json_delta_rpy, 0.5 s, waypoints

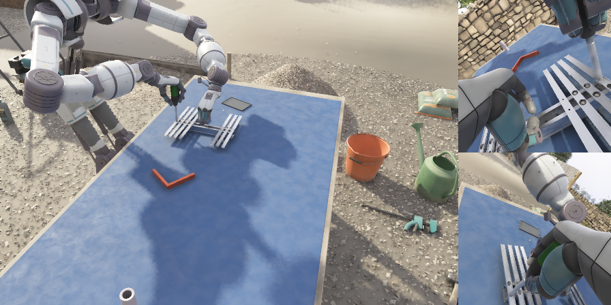R 515 -42 155, 13 15 -98, 56 81 20, 21, tips 21 36 153, 34 77 155, 9 79 154. L 668 -33 44, 0 -14 -99, -1 99 -14, 0, tips 24 -44 133, 27 -72 135, 9 -54 93. Base. Camera 1231 -1426 968, -24 77 -59, 95 31 2

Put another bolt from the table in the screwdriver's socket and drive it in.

{"right": {"position": {"x": 0.0, "y": 0.1, "z": -7.4}, "rotation": {"roll": 0.1, "pitch": 0.2, "yaw": 0.0}, "grip": 0.05, "thumb": {"thumb_x": 3.9, "thumb_y": 27.0, "thumb_z": -9.0}, "index": {"index_x": -2.0, "index_y": -12.9, "index_z": -4.1}, "middle": {"middle_x": -1.3, "middle_y": -13.1, "middle_z": -6.0}}, "left": {"position": {"x": 0.1, "y": 0.0, "z": -0.2}, "thumb": {"thumb_x": -0.3, "thumb_y": 0.0, "thumb_z": -0.4}, "index": {"index_x": -0.9, "index_y": 0.0, "index_z": 0.2}, "middle": {"middle_x": 0.0, "middle_y": 0.0, "middle_z": 0.1}}}
